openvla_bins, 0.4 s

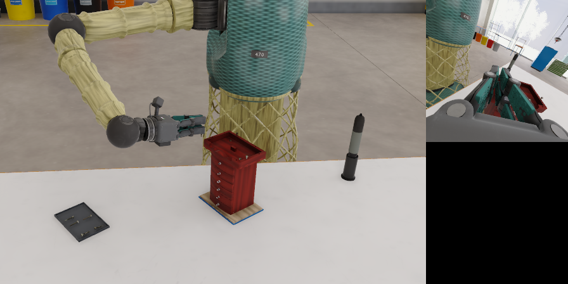R -43 -51 1328, 83 -10 54, 54 34 -77, 6. Base. Camera 854, 3 -87 -49

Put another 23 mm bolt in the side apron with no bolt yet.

148 125 133 131 132 123 1 128 128 128
